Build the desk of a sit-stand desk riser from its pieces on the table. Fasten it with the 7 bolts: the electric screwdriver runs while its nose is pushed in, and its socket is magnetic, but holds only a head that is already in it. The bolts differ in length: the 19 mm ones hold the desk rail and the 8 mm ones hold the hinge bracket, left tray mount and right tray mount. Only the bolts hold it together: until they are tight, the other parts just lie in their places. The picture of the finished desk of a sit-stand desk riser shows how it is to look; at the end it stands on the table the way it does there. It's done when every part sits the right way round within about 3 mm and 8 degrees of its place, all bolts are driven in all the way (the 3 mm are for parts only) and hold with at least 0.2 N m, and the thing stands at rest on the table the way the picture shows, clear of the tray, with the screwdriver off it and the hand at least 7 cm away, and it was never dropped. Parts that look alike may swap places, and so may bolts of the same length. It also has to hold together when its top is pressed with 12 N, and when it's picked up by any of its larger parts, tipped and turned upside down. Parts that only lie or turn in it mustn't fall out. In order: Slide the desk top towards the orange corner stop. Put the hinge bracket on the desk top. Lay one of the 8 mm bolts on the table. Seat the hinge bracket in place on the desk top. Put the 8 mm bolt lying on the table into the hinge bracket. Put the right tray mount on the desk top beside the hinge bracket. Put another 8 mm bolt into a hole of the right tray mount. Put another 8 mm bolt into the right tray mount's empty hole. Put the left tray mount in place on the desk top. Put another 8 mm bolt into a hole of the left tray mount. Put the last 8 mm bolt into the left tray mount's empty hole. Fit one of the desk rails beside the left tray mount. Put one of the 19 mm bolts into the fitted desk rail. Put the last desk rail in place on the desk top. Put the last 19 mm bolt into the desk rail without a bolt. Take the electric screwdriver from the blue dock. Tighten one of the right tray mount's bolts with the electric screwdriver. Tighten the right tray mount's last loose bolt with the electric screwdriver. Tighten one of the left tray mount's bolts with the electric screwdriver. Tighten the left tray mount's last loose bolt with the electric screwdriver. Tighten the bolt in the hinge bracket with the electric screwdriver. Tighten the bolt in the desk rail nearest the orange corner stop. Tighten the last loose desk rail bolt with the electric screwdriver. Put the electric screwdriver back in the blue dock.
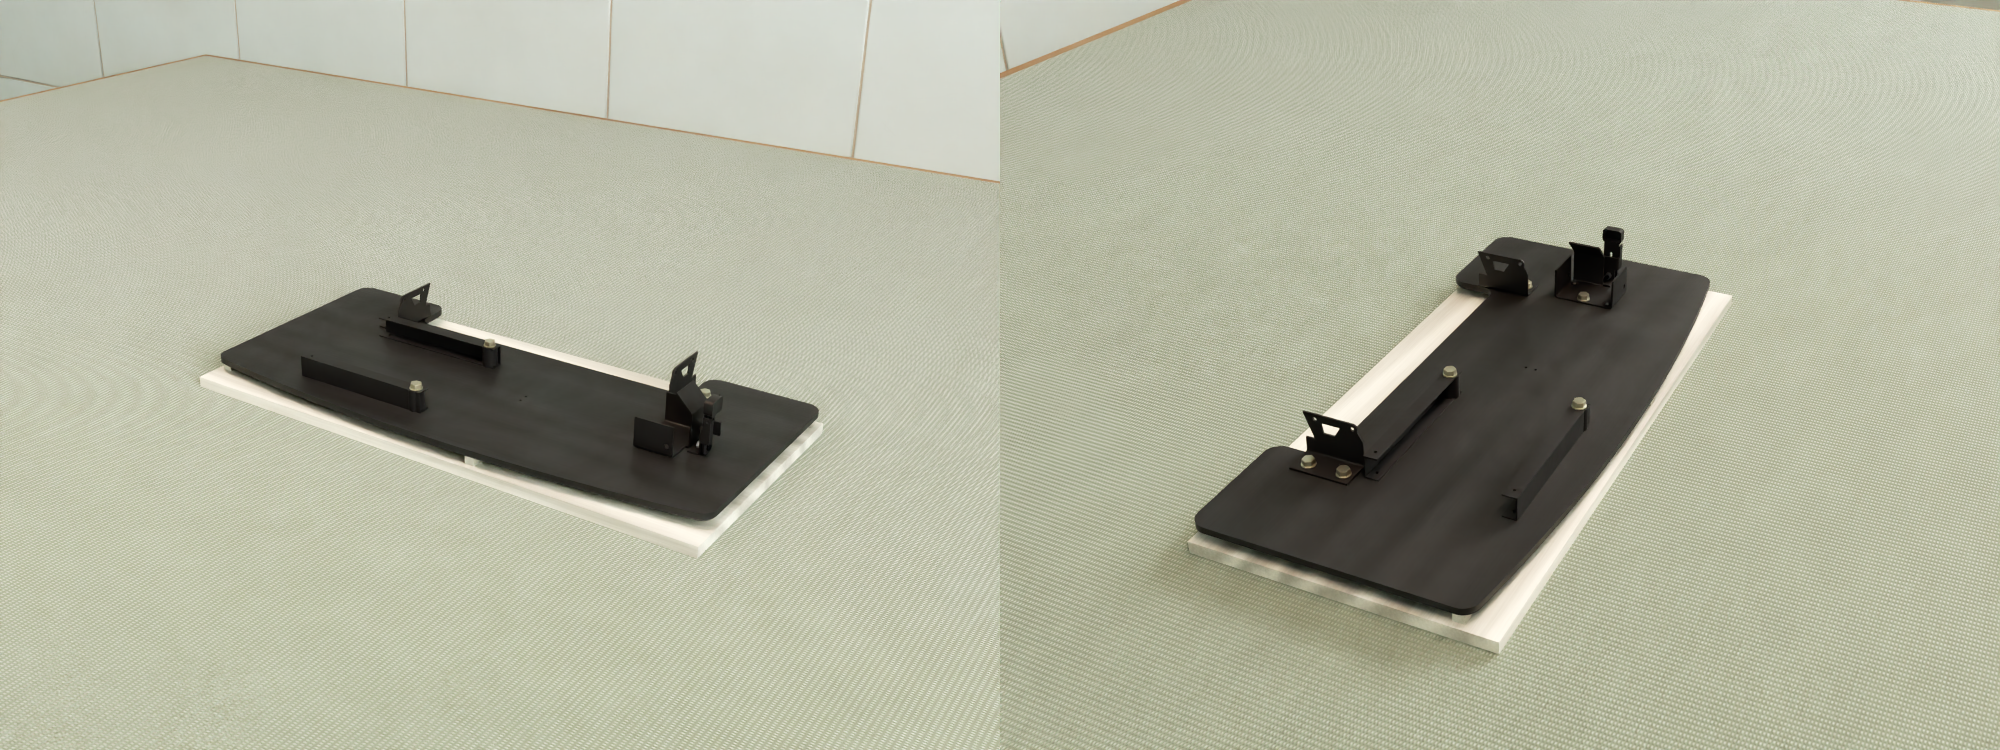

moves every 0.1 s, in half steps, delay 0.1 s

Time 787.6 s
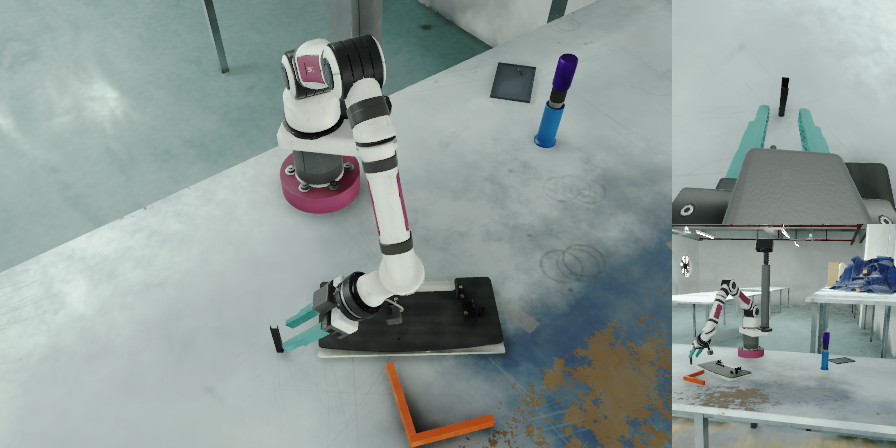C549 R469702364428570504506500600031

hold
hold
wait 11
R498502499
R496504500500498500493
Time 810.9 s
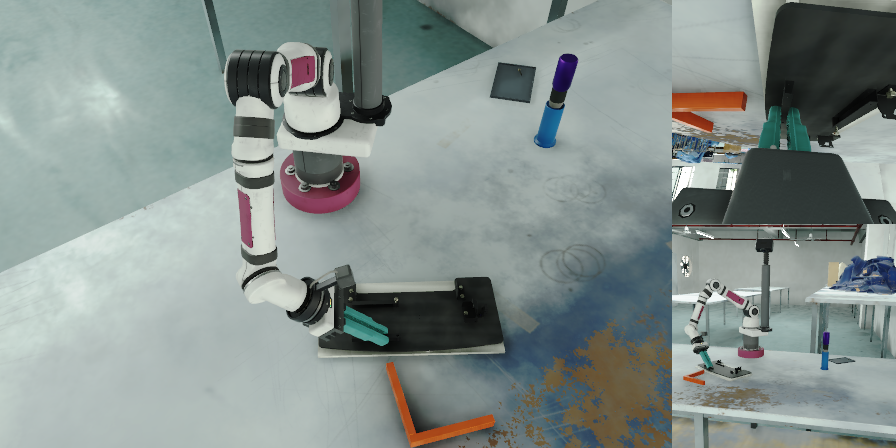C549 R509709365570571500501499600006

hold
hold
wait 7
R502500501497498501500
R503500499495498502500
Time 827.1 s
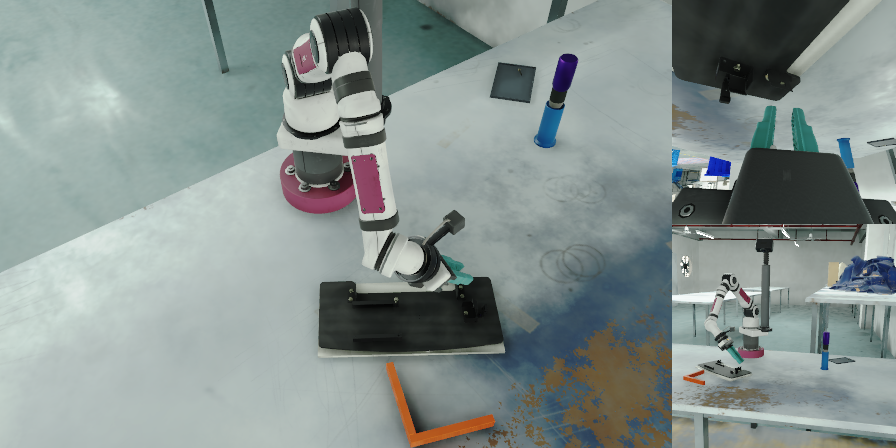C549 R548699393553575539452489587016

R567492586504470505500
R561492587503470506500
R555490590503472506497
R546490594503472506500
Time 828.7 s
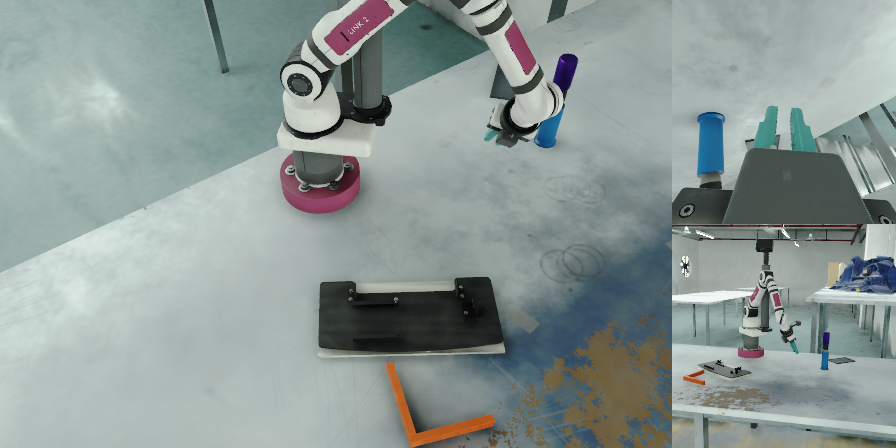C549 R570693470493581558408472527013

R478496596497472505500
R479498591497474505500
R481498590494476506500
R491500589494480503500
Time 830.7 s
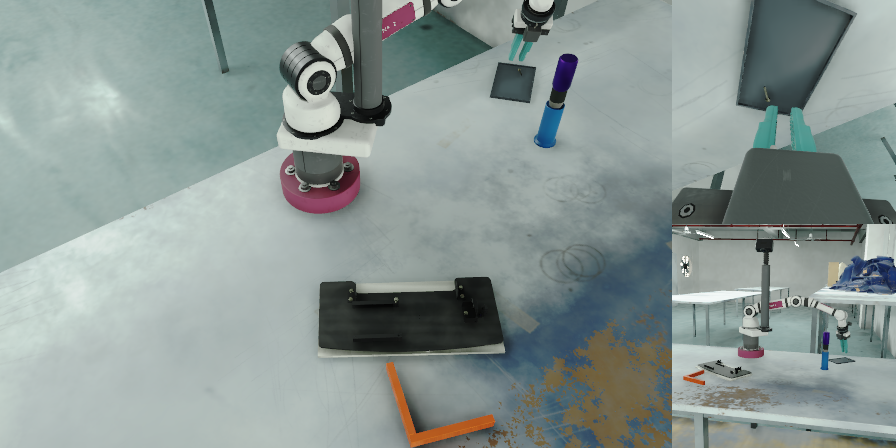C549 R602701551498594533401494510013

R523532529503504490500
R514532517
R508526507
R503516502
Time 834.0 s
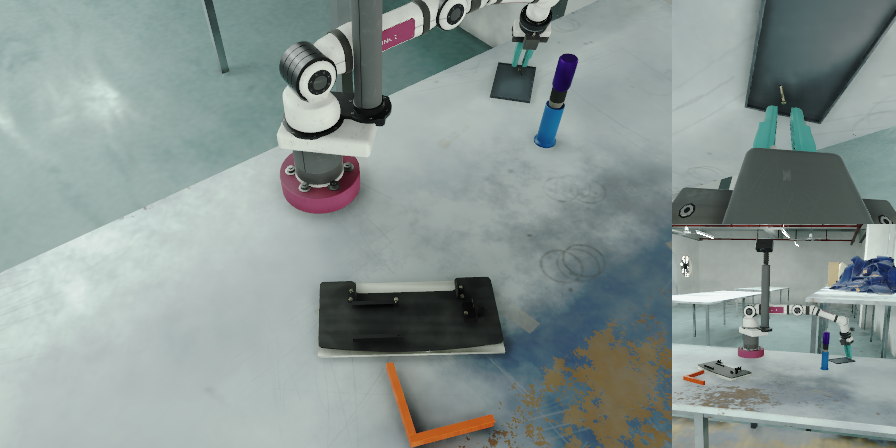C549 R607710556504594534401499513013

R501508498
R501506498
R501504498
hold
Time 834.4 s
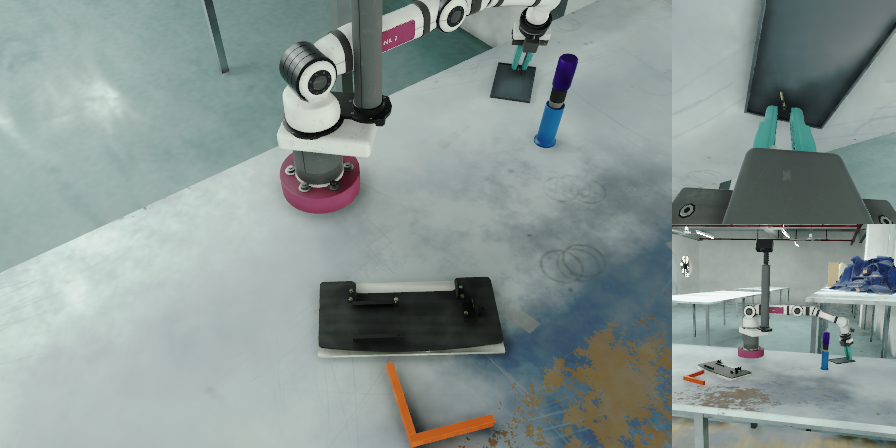C549 R607712556504594534401499513013

R500502500
R500502500
R500504500
hold
R500502500
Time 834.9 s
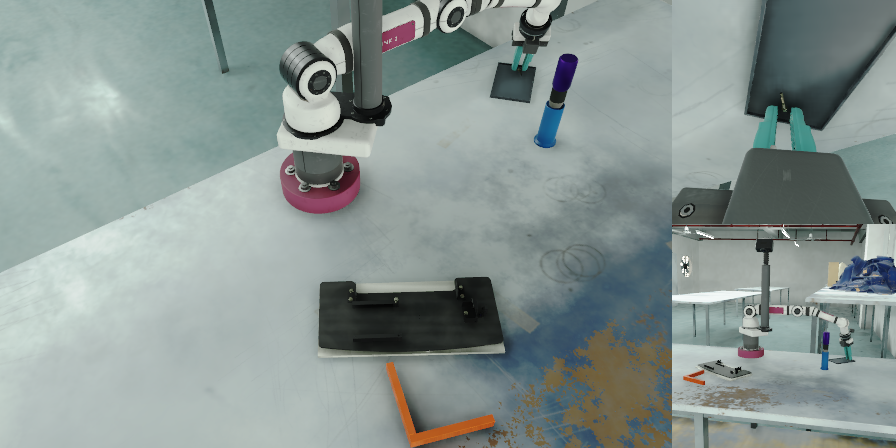C549 R607712556504594534401499513013

R500502500
R500504500
hold
R500504500
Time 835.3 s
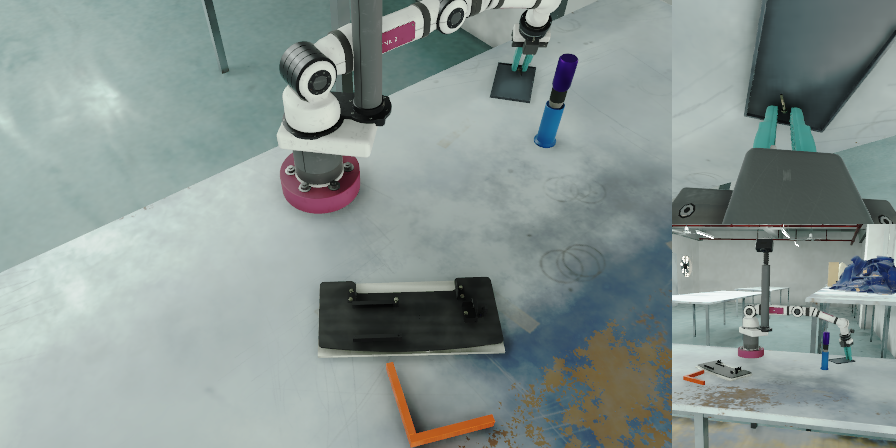C549 R607713556504594534401500513013

hold
R500500500
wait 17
R500500500500500500487
hold
hold
hold
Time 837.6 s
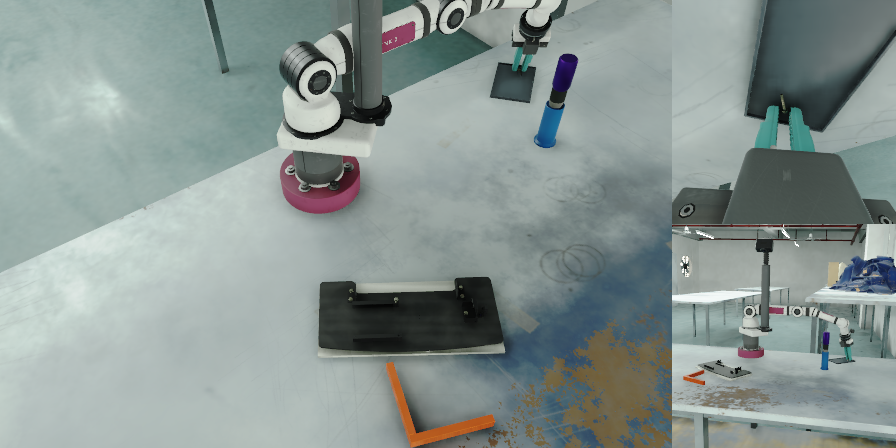C549 R607713556504594534401500513006

hold
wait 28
R497490496498498499500
R496480491498494499500
R489480478496482500500
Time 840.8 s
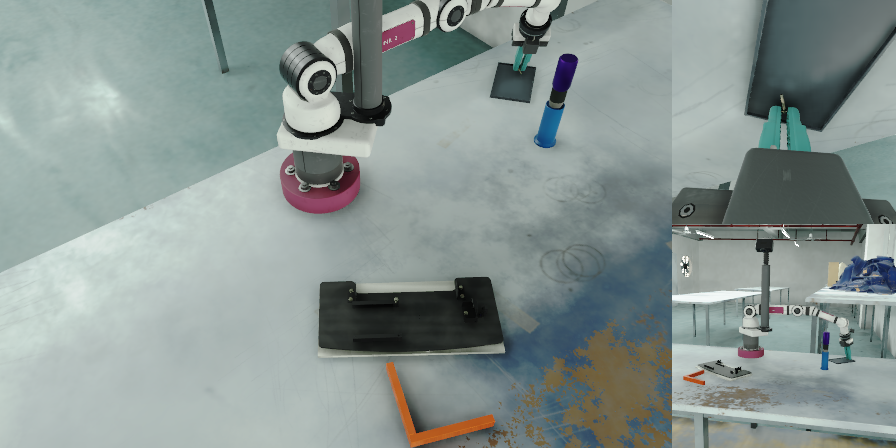C549 R607711555504594534401500511006

R481490464495468502500
R474496453495454502500
R469498441495444502500
R466498435496434503500
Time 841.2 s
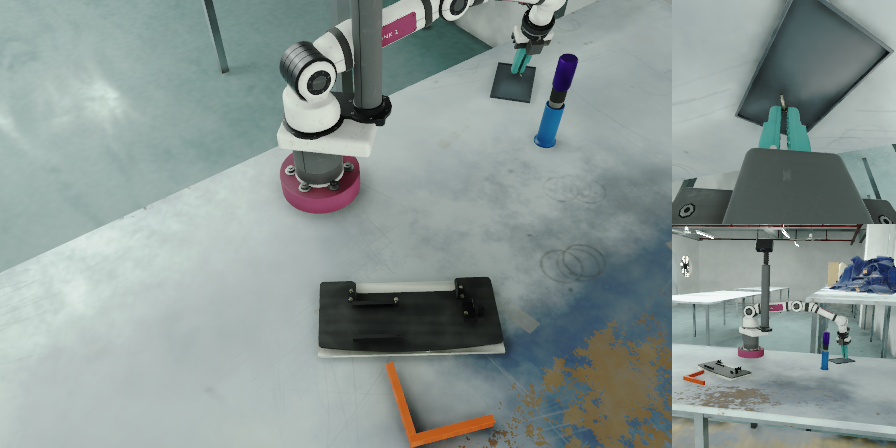C549 R603709548496595531401501487006

R464500434500428504500
R470504447503434504500
R479510460504444505500
R488514477503464504500
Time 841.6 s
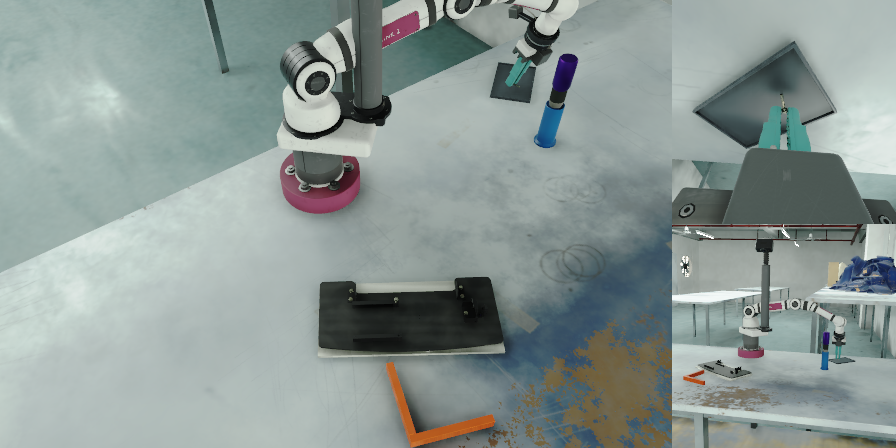C549 R598710536482595527418501443006

R495516488502484501500
R497512496
R500508500
hold
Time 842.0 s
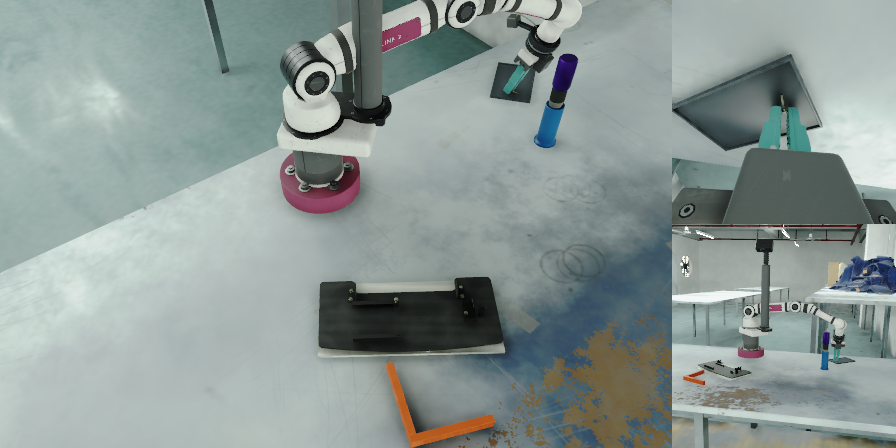C549 R596712533478594526425501434006

R500502500500500500515
R500500500500500500507
hold
hold
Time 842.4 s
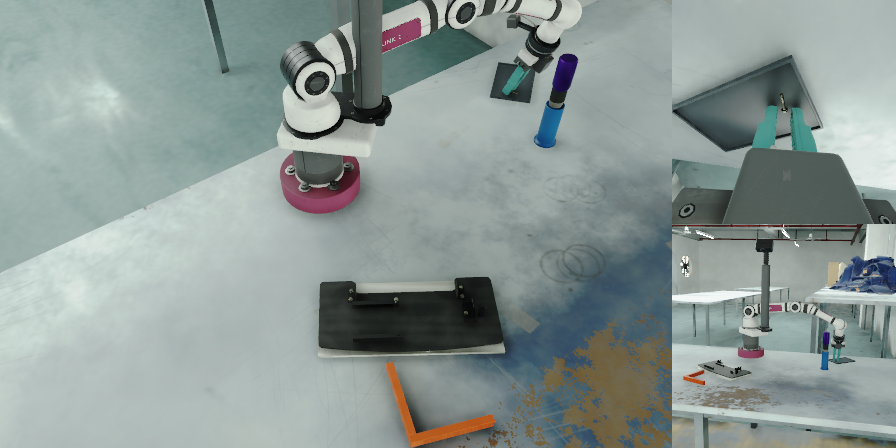C549 R597713534478594526425501434020

hold
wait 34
R500494500500498500500
R497478501498494499500
R494472499496484495500
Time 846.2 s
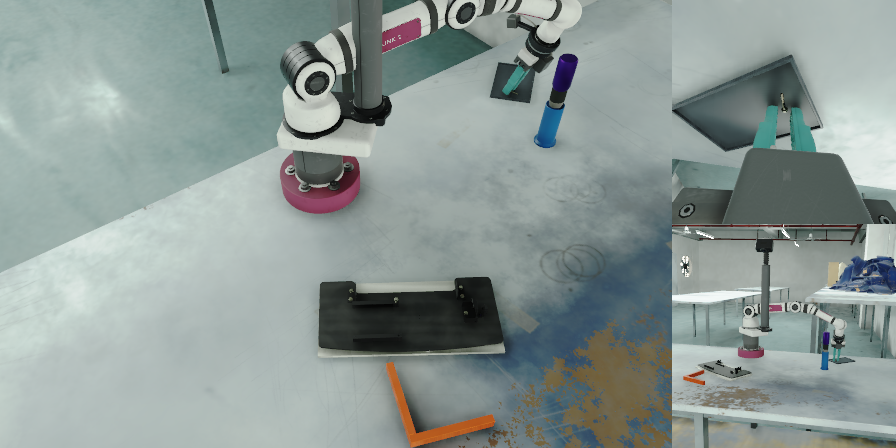C549 R596712534478594526425501434013

R491478495493470492500
R487488490488452489500
R485492489486436485500
R485496487481426485500
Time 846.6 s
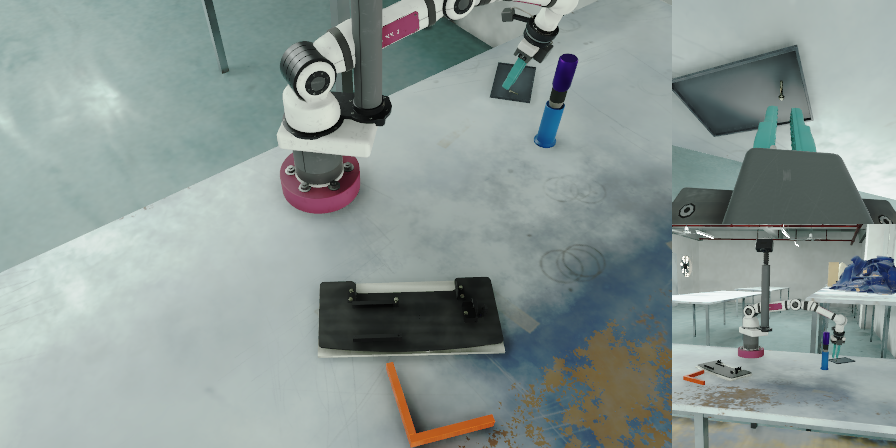C549 R595708533479596517441501420013

R486496488478422486500
R492494491479420488500
R498494492478420490500
R499494493477420492500
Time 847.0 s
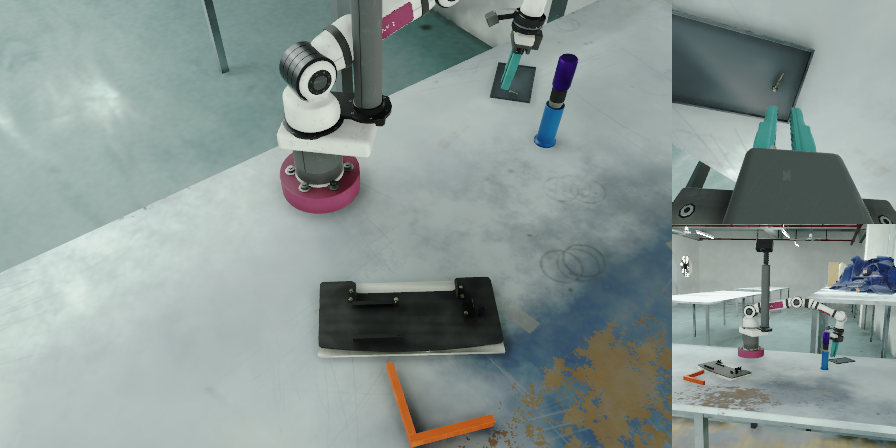C549 R593706530488599491498491400013

R503494495474420492500
R506492497472422496500
R509492500471422498500
R509492505470422499500
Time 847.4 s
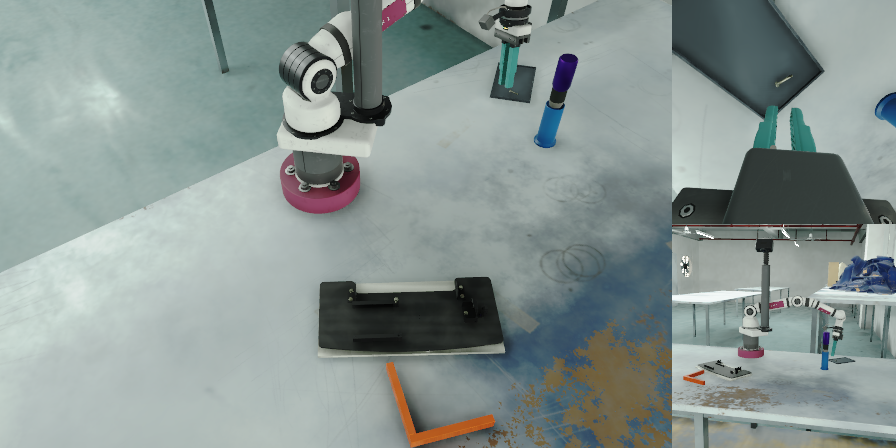C549 R594705530502596473546475414013

R509492508468422500500
R512492507465426501500
R511494504464428503500
R510494499462430506500
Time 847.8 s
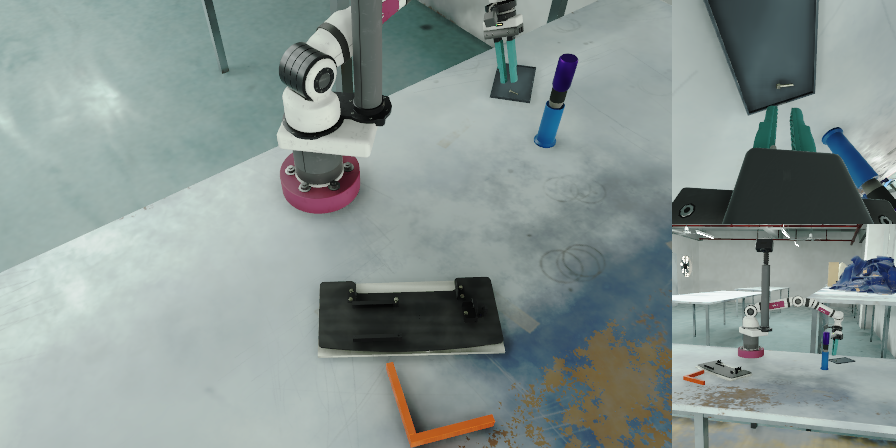C549 R596704531521588458582461459013

R509496496459432507500
R507496495458434509500
R505496498457434510500
R503496502456434512500
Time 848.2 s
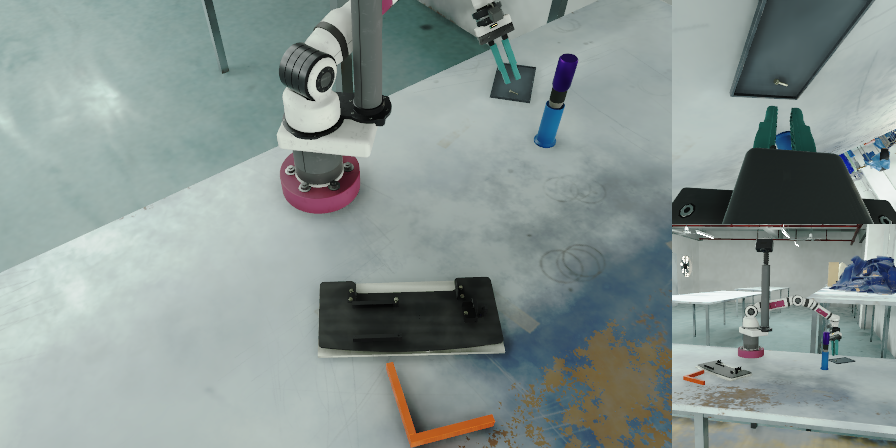C549 R598703531542575450591464522013

R502496505454434513500
R500498509455438514500
R499500511461446512500
R497510510469458510500
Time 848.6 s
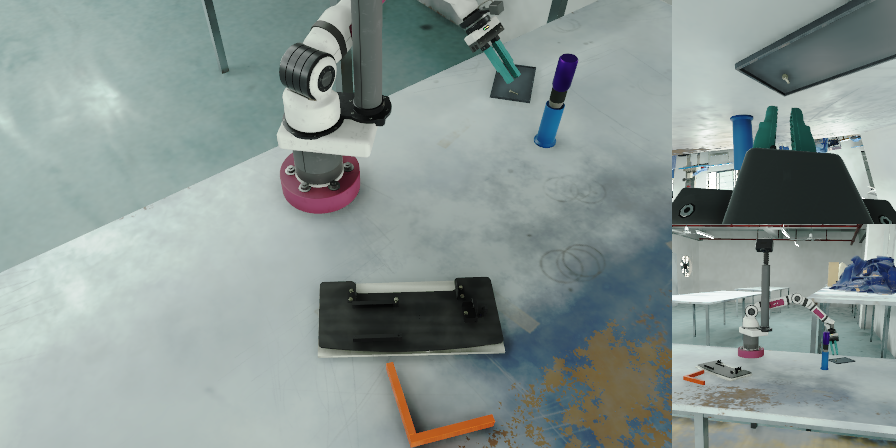C549 R598703532559564451571487569013

R496522507478472506500
R497530505489484503500
R500526504
R501518503
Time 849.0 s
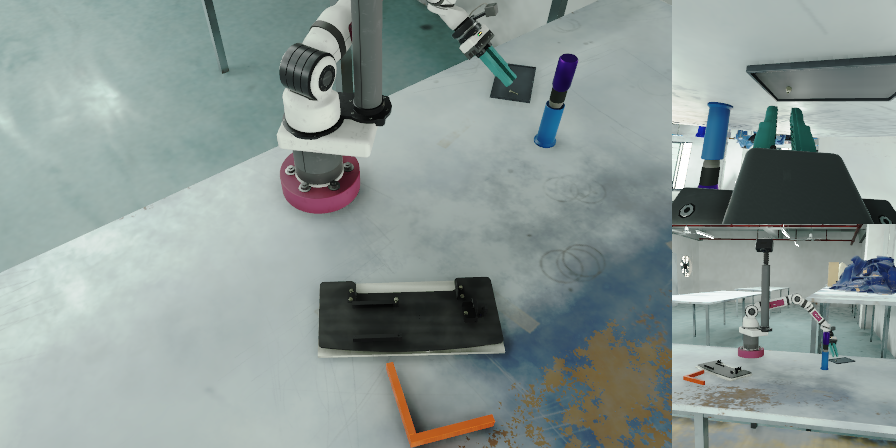C549 R597707534565560454558500582013

R500508500500500500500
hold
hold
hold
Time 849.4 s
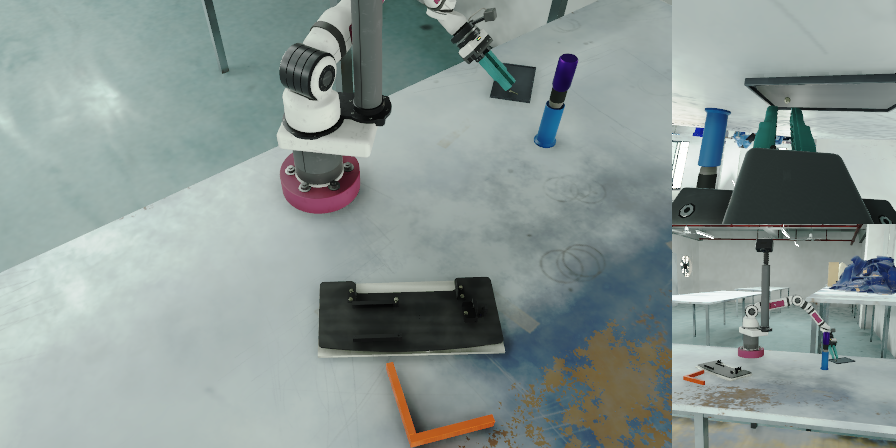C549 R597709534565560454558500582013

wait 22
R503504502
R506508501
R505510498
R504510497
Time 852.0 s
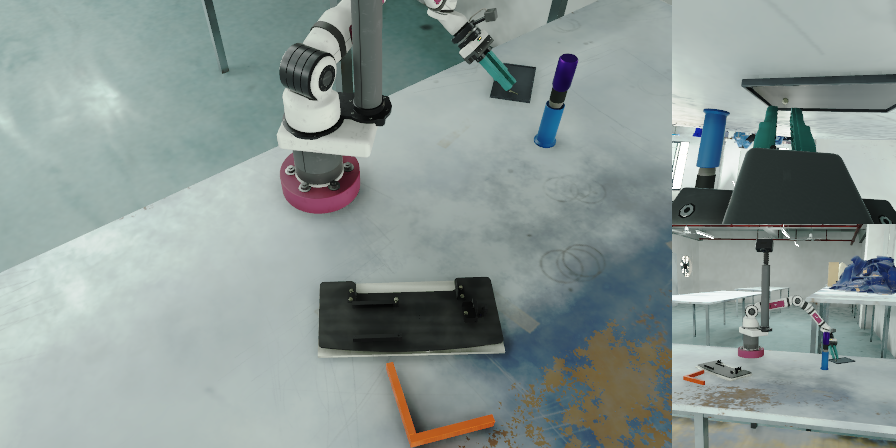C549 R598710534565560454558500582013

R503508499
R503506499
R501504498
R501504498
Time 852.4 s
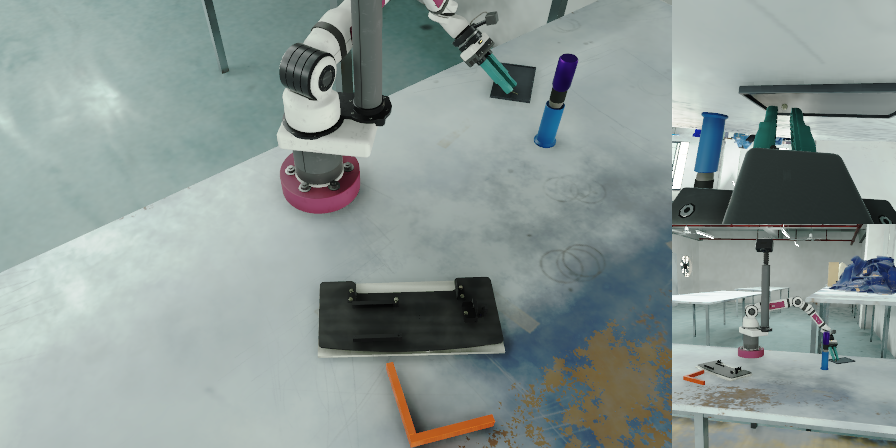C549 R598711534565560454558500582013

hold
R501502498
R501504498
hold
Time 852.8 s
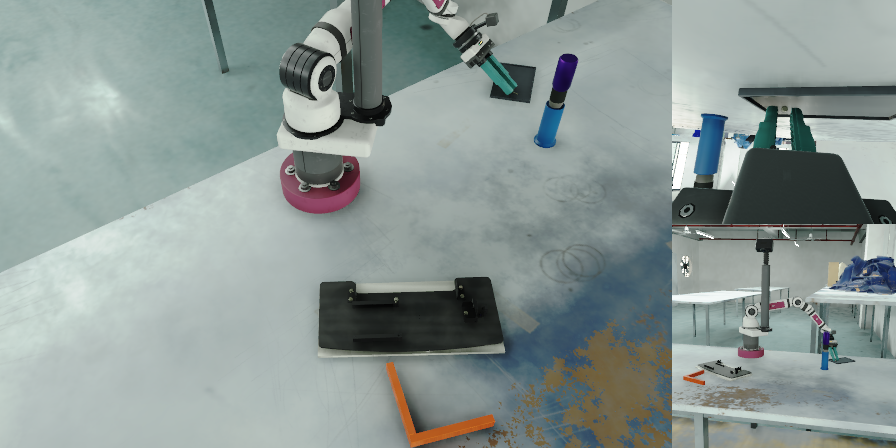C549 R598712533565560454558500582013

R500504500
R500500500
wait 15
R500500500500500500487
hold
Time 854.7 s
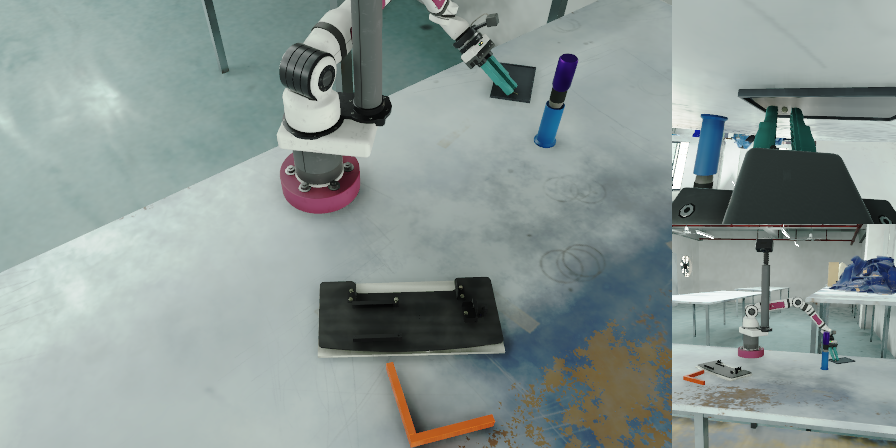C549 R599712533565560454558500582013

hold
hold
hold
hold
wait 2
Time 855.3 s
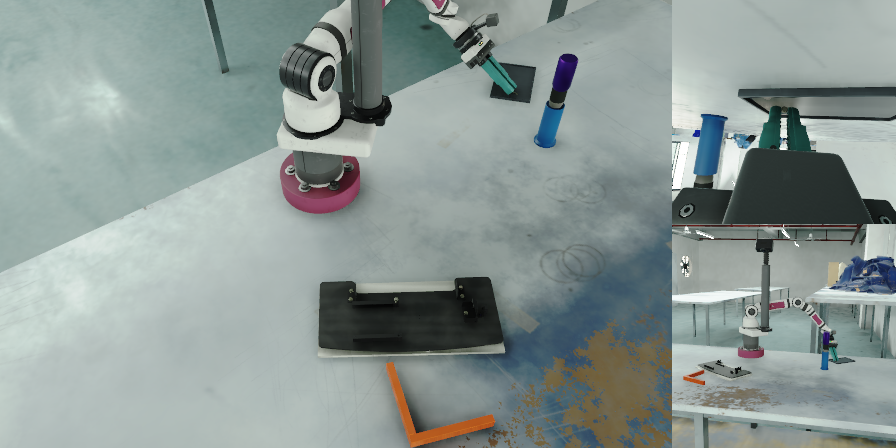C549 R599712533565560454558500582006

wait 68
R500498500
R500488500
R499474497500502500500
R501456487504508497500
R499450469510516494500
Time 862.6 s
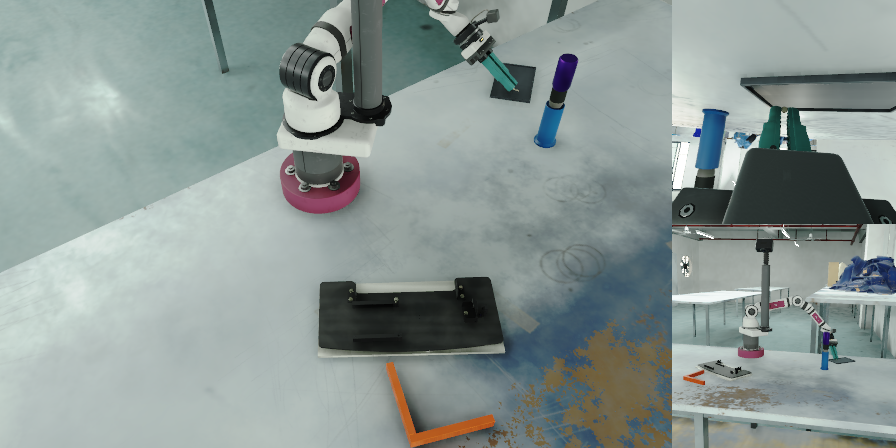C549 R599708533565560454558499581006

R494456449518528489500
R488468427524540486500
R480476409526550482500
R475480398528556479500
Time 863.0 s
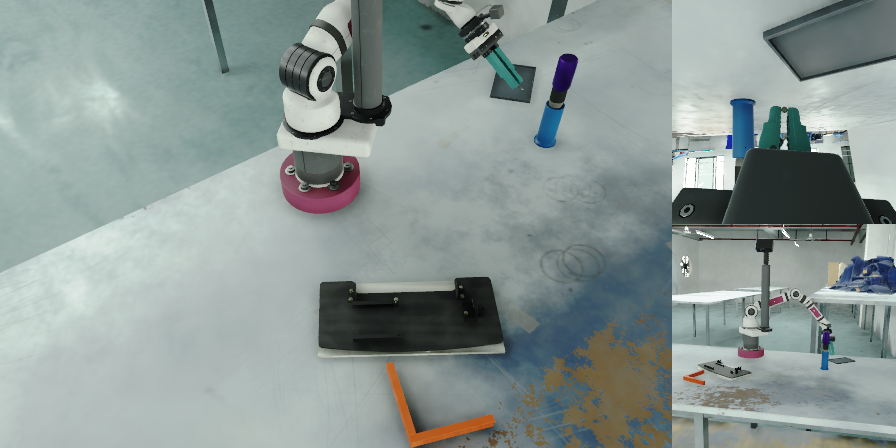C549 R597700521560562449573483566006

R472480395527558476500
R471478392525558473500
R470476391521556471500
R470474391517554470500
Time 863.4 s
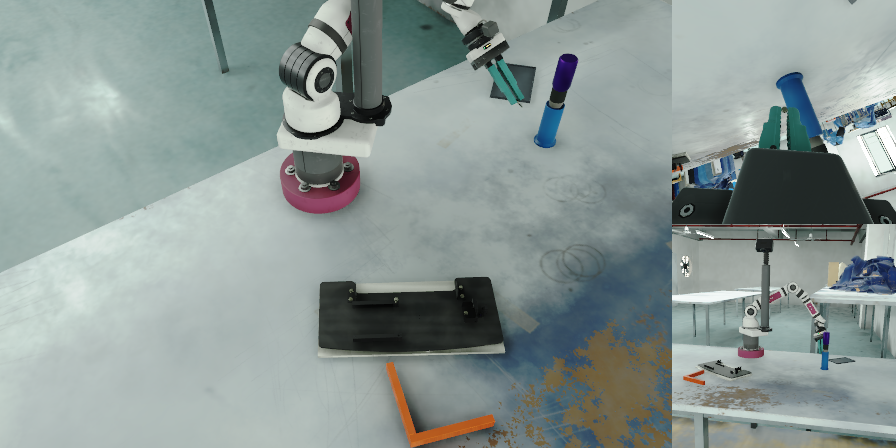C549 R591695496548563439587456523006

R468474390515552469500
R465476391514552467500
R461478393512550466500
R460480395511552467500
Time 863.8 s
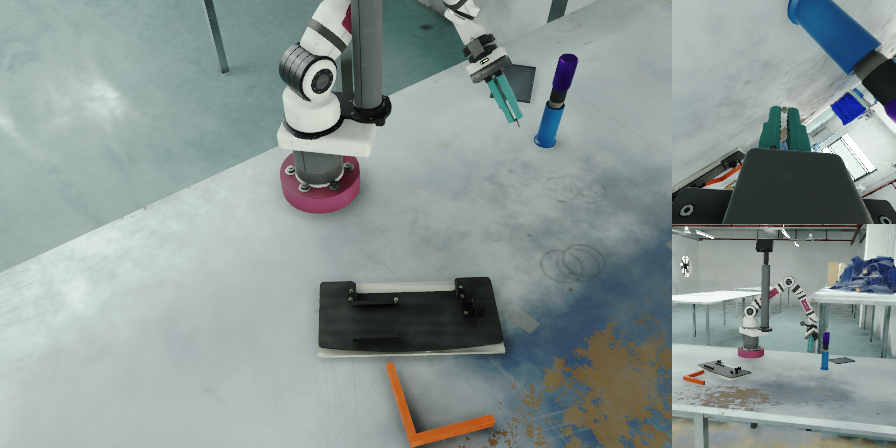C549 R585690477540561432578438491006

R465486395514556467500
R472492395517562466500
R477498393517566466500
R478504391517568466500
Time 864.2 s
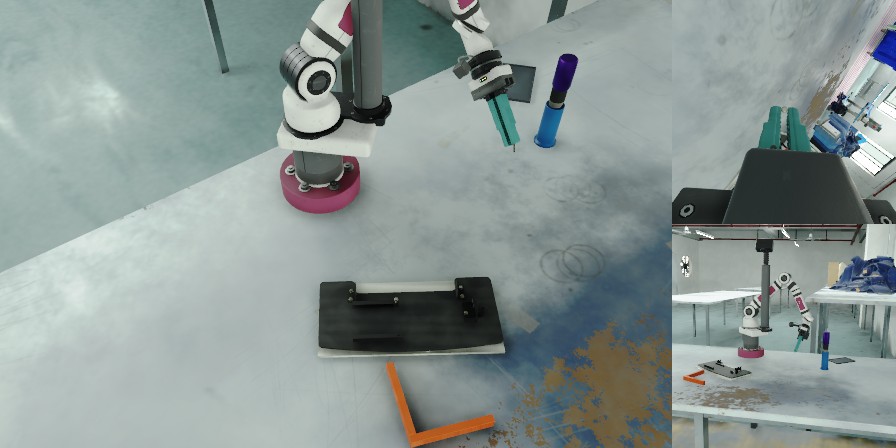C549 R578687452522562425546425452006

R478508391516570463500
R476508392514570462500
R473506397512570463500
R465506402510572462500
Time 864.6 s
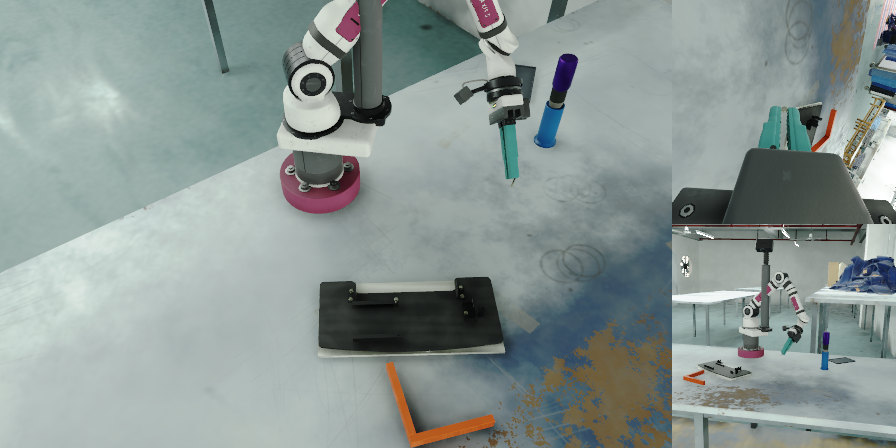C549 R573689429501567426497426433006

R460508404507572463500
R455508404504572464500
R452508406503572463500
R447508411500572463500
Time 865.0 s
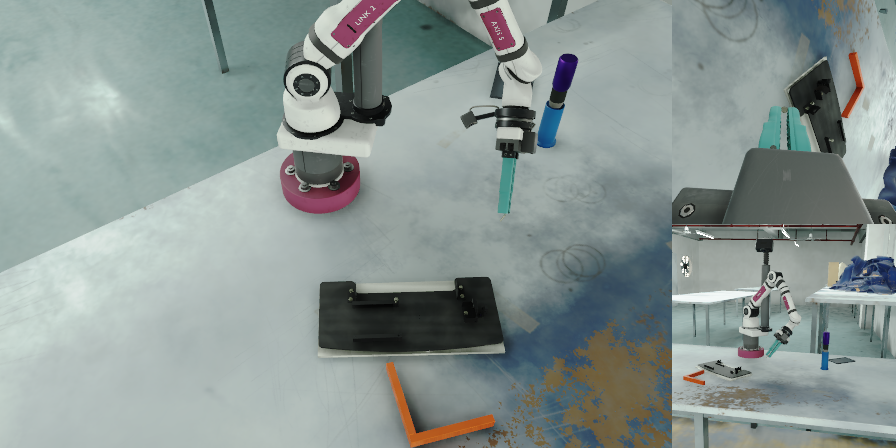C549 R563691410483573434445437445006

R442506412497574464500
R436506414496576463500
R432506416493576464500
R428504420492576466500
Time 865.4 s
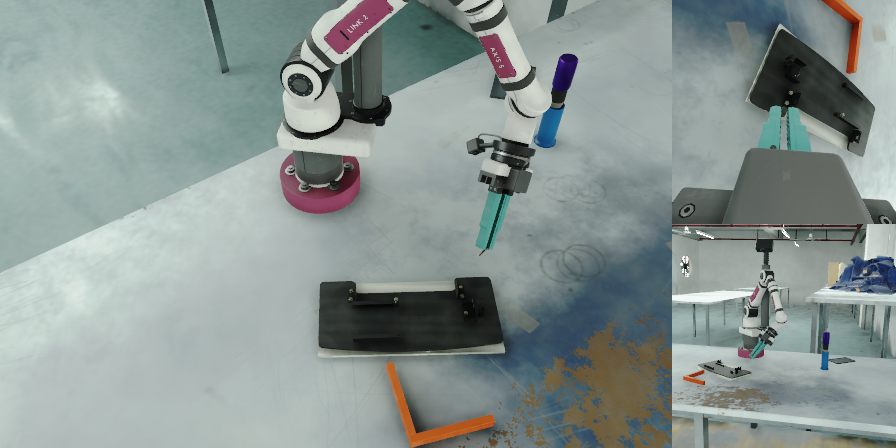C549 R552692394471578444414453479006

R425504426489576466500
R423506429486576467500
R421508433485576469500
R419508436484576471500
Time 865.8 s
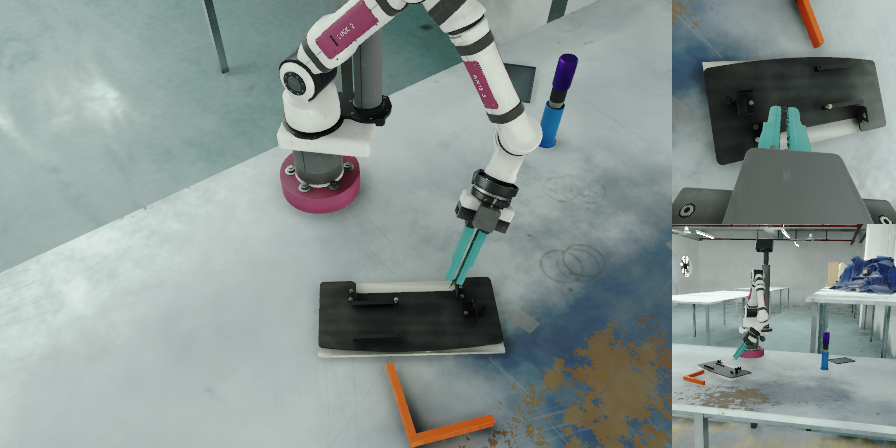C549 R534693378462583458410479538006

R418508442485574473500
R422510451486568476500
R436514464487554481500
R456520475488536489500
